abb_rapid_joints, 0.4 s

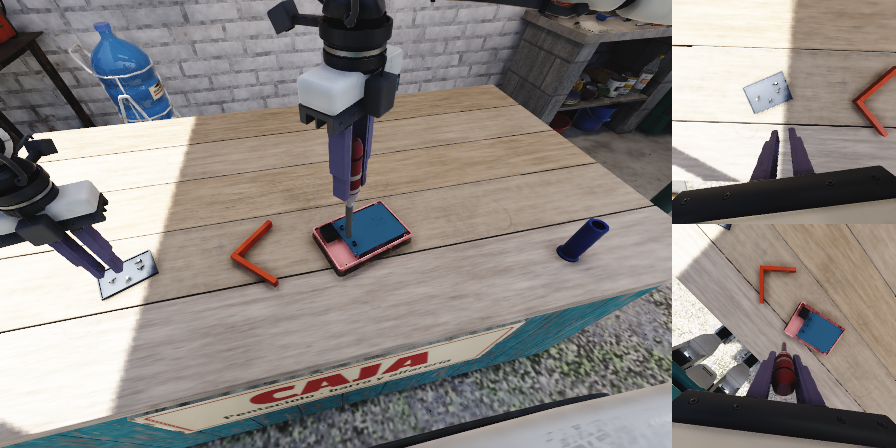R joints 112 27 -96 94 -70 93 25, 453 -98 282, 0 -1 -100, 65 -76 0, 30. L joints 108 53 -121 92 -79 73 46, 492 332 125, -1 0 -100, 20 -98 0, 18. Torso joints 353. Base. Camera 146 -15 558, 64 -13 -76, -20 -98 0
T_ROB_R: MoveAbsJ [111.9,26.7,-96.4,93.7,-70.2,92.8,25.5], vmax, fine, tool0;
T_ROB_R: g_MoveTo 30.2;
T_ROB_L: MoveAbsJ [107.8,52.5,-121.5,91.6,-79.3,73.1,46.0], vmax, fine, tool0;
T_ROB_L: g_MoveTo 18.1;
Set_torso [352.6];
Set_base [0.0,0.0,0.0];

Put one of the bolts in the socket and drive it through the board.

T_ROB_R: MoveAbsJ [110.1,13.4,-99.2,79.4,-70.3,89.5,48.5], vmax, fine, tool0;
T_ROB_R: g_MoveTo 0.5;
T_ROB_L: MoveAbsJ [105.4,54.1,-120.9,84.4,-79.0,73.2,11.0], vmax, fine, tool0;
T_ROB_L: g_MoveTo 10.7;
